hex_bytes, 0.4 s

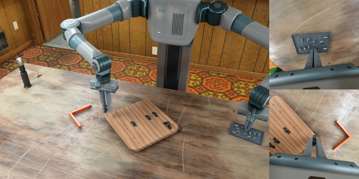R -155 777 962, 0 100 1, -95 0 31, 15. L 549 839 875, 14 95 28, -89 -1 46, 3. Base. Camera 857, -1 57 82, 100 1 0

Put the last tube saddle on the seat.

ABC46480A7FD7F9416FFF8017FB803800800800FF1800800800
